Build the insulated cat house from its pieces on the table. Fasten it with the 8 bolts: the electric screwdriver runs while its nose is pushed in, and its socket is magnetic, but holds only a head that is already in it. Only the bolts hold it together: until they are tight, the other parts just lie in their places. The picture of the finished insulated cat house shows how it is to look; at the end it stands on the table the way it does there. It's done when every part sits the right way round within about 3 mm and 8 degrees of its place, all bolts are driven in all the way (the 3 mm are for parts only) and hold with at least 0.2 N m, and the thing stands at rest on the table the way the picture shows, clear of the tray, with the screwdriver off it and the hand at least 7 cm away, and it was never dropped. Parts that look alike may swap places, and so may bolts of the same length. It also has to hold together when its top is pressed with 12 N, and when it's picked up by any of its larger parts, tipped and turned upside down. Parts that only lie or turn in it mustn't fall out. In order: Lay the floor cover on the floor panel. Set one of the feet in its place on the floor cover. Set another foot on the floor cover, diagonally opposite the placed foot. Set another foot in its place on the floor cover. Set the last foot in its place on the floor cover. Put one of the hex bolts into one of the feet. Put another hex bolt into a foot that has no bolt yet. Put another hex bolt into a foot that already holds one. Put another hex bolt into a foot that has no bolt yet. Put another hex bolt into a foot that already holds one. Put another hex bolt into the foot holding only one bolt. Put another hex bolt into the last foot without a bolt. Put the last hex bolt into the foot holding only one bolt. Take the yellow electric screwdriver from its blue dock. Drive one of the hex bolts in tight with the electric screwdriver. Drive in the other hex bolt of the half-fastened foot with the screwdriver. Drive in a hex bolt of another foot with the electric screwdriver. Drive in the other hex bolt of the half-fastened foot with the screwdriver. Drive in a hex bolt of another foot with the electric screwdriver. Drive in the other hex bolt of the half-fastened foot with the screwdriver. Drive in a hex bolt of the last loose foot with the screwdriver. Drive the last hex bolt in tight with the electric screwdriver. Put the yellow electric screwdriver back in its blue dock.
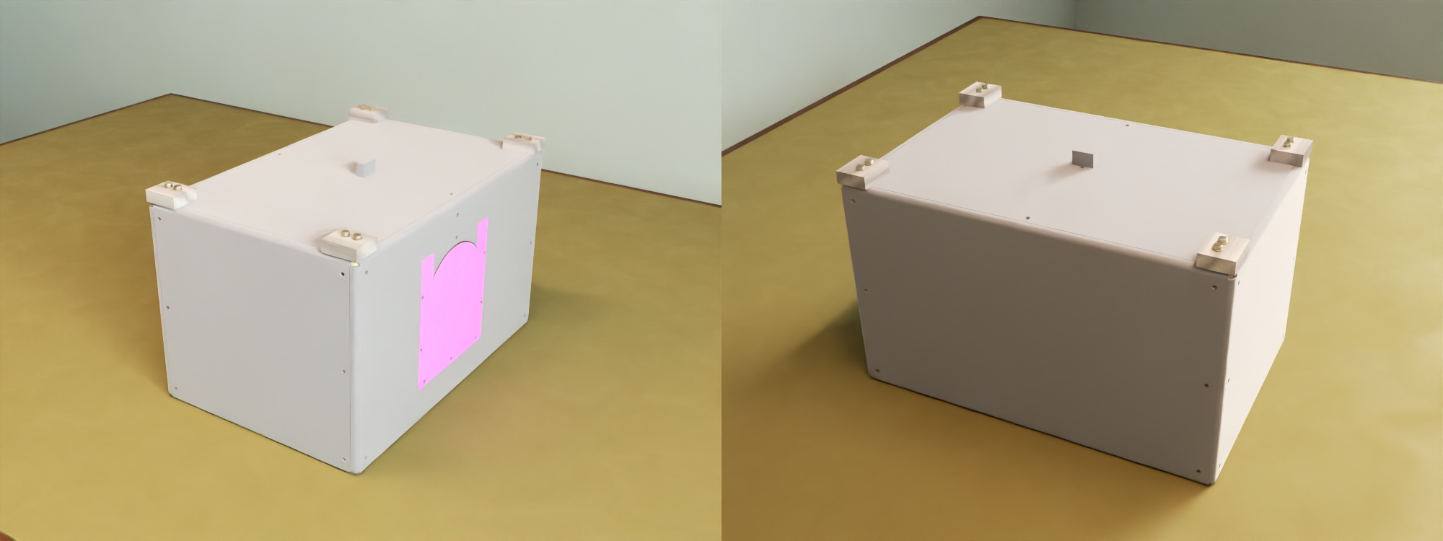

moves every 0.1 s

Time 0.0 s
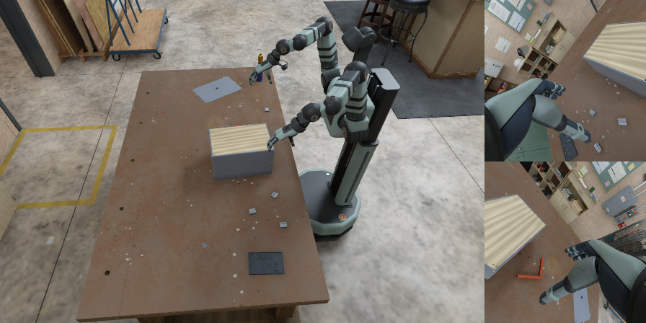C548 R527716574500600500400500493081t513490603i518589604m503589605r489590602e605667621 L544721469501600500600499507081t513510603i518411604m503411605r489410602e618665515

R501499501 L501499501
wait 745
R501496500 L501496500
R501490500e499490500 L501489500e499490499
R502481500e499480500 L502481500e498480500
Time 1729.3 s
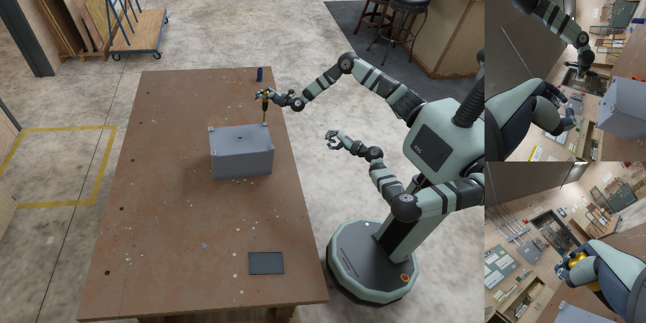C548 R522716549406491467468494594000t513534601i518536603m505530600r490538602e618671543 L594729481421557523531569434006t514474591i515447592m505463562r491466555e637707383

R502503500
hold
hold
hold
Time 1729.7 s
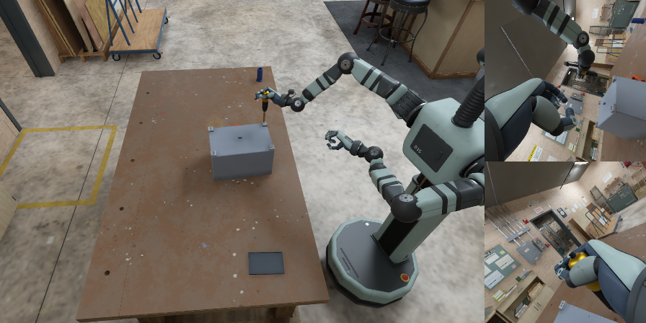C548 R522716549406491467468494594000t513534601i518536603m505530600r490538602e618671543 L594729481421557523531569434006t514474591i515447592m505463562r491466555e637707383

R502503500
hold
hold
R502503501
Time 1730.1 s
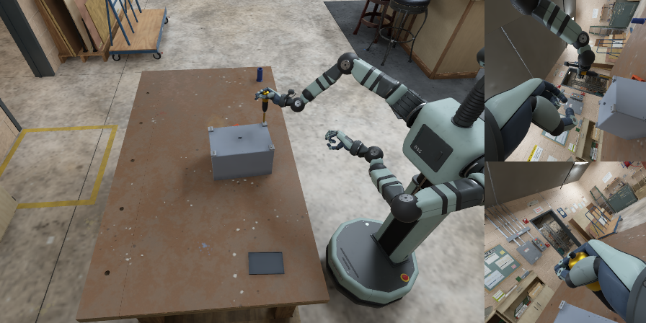C548 R521716549406492467468494594000t513534601i518536603m505530600r490538602e618671543 L594729481421557523531569434006t514474591i515447592m505463562r491466555e637707383

hold
hold
hold
R502503500
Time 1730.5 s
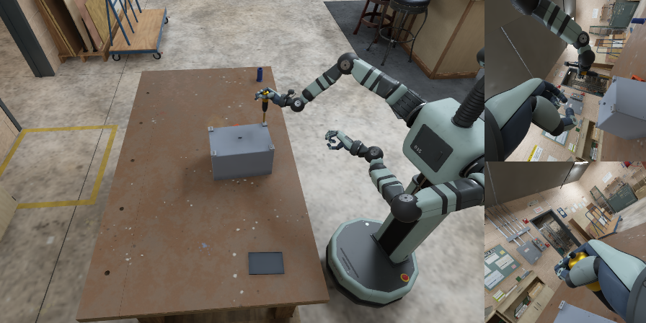C548 R521717549406492467468494594000t513534601i518536603m505530600r490538602e618671543 L594729481421557523531569434006t514474591i515447592m505463562r491466555e637707383

hold
hold
R503503500
hold
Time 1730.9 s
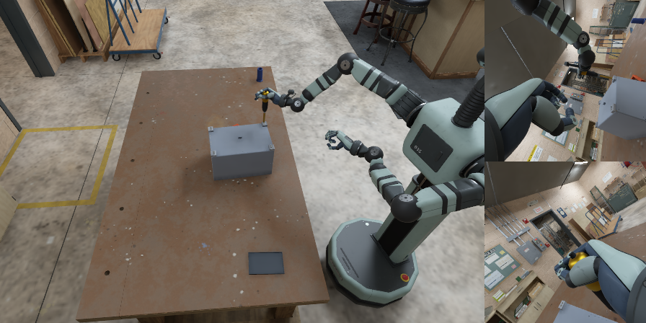C548 R521717549406491467468494594000t513534601i518536603m505530600r490538602e618671543 L594729481421557523531569434006t514474591i515447592m505463562r491466555e637707383

hold
R502503500
Ri495472478
hold
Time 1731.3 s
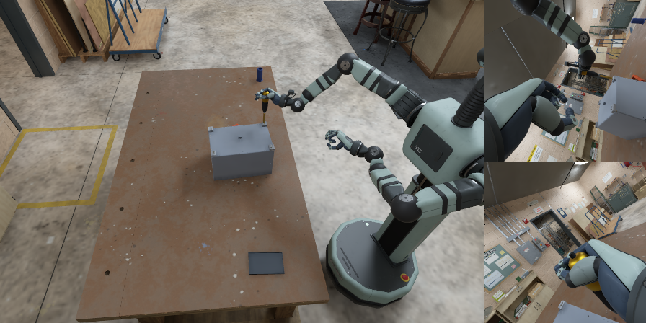C548 R522717549406491467468494594000t513534601i518536603m505530600r490538602e618671543 L594729481421557523531569434006t514474591i515447592m505463562r491466555e637707383

hold
hold
R502503500
hold
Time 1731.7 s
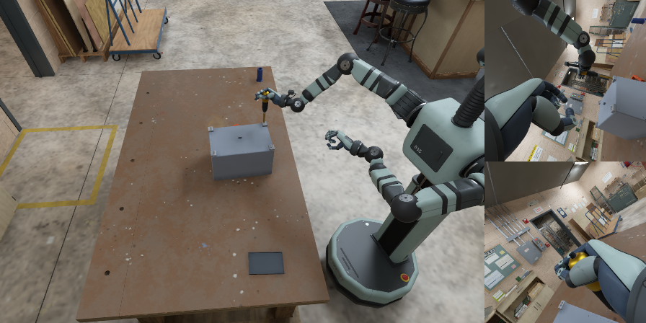C548 R521717549406491467468494594000t513534601i518537603m505530600r490538602e618671543 L594729481421557523531569434006t514474591i515447592m505463562r491466555e637707383

hold
hold
R502503501
hold
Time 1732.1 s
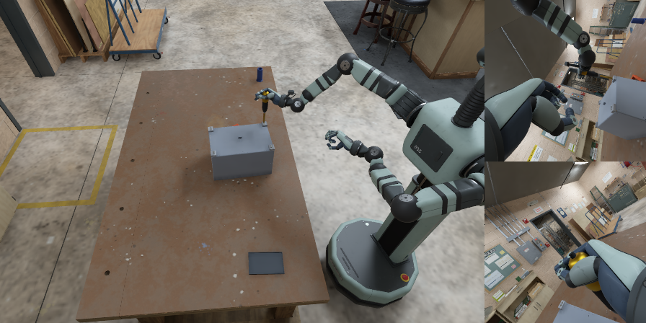C548 R521717549406491467468494594000t513534601i518537603m505530600r490538602e618671543 L594729481421557523531569434006t514474591i515447592m505463562r491466555e637707383

hold
R503503500
hold
R502503500
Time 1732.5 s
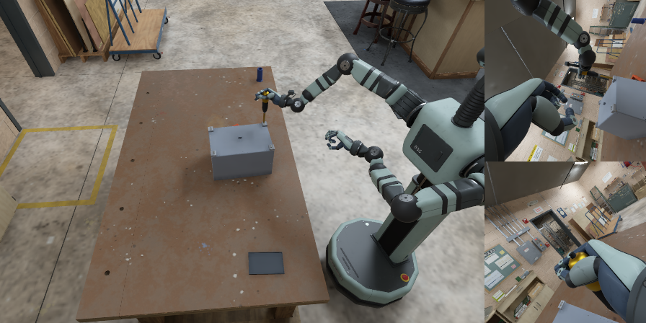C548 R522717549406492467468494594000t513534601i518537603m505530600r490538602e618671543 L594729481421557523531569434006t514474591i515447592m505463562r491466555e637707383

hold
R502503500
hold
hold
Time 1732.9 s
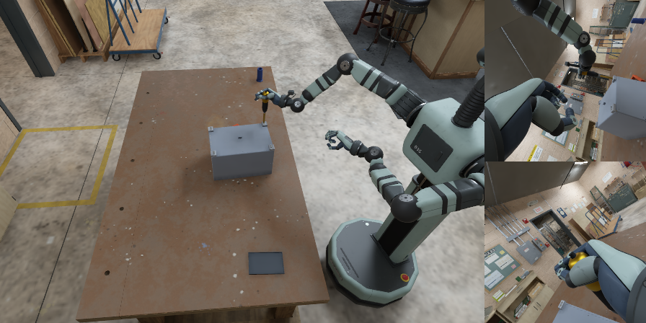C548 R521717549406491467468494594000t513534601i518537603m505530600r490538602e618671543 L594729481421557523531569434006t514474591i515447592m505463562r491466555e637707383

R502503500
hold
R502503500
hold
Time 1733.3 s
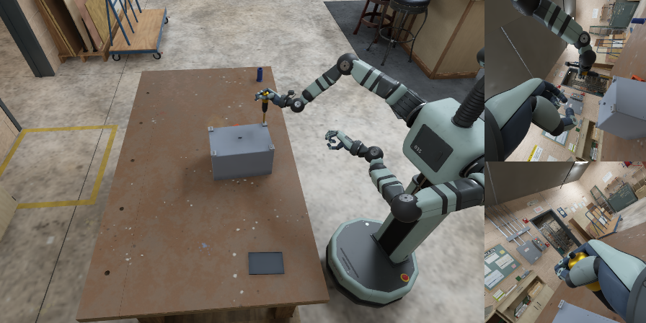C548 R521718549406492467467494594000t513534601i518537603m505530600r490538602e618671543 L594729481421557523531569434006t514474591i515447592m505463562r491466555e637707383

hold
hold
hold
hold
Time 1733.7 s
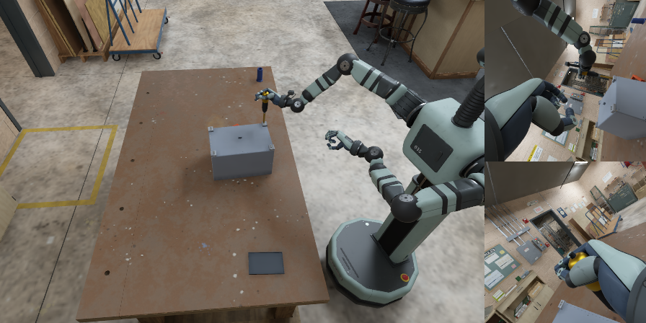C548 R521718549406492467468494594000t513534601i518536603m505530600r490538602e618672543 L594729481421557523531569434006t514474591i515447592m505463562r491466555e637707383

hold
hold
hold
hold
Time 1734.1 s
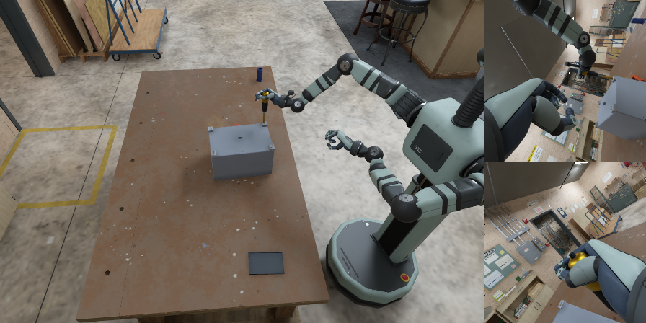C548 R521718549406492467468494594000t513534601i518536603m505530600r490538602e618672543 L594729481421557523531569434006t514474591i515447592m505463562r491466555e637707383

hold
hold
hold
hold
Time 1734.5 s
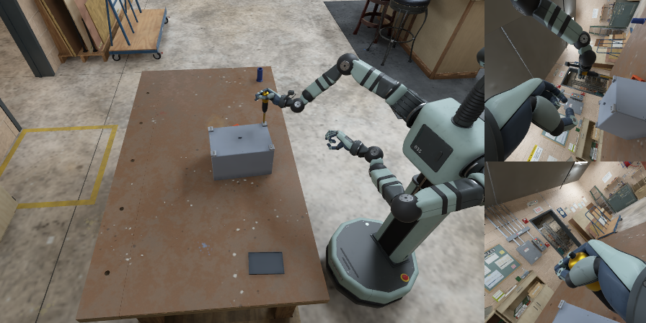C548 R521718549406492467468494594000t513534601i518536603m505530600r490538602e618672543 L594729481421557523531569434006t514474591i515447592m505463562r491466555e637707383

hold
hold
hold
hold
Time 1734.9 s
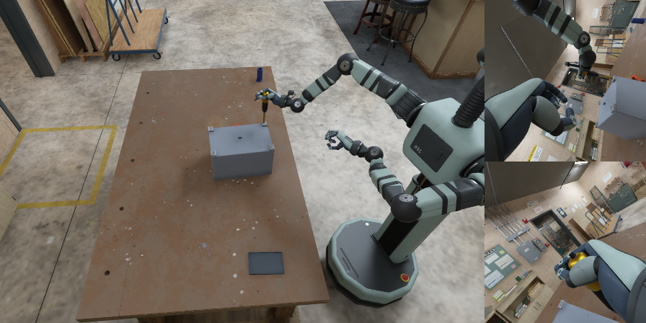C548 R521718549406492467468494594000t513534601i518536603m505530600r490538602e618672543 L594729481421557523531569434006t514474591i515447592m505463562r491466555e637707383

hold
hold
Ri495472478
hold
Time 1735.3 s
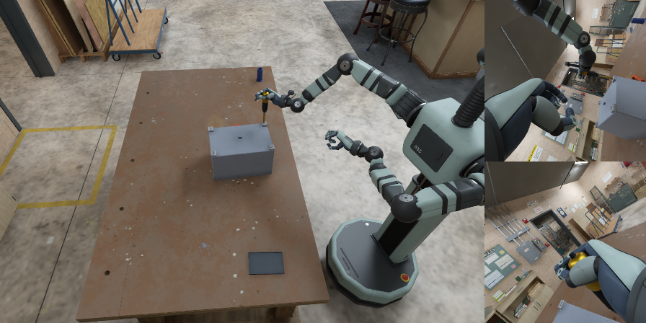C548 R521718549406492467468494594000t513534601i518536603m505530600r490538602e618672543 L594729481421557523531569434006t514474591i515447592m505463562r491466555e637707383

hold
hold
hold
hold
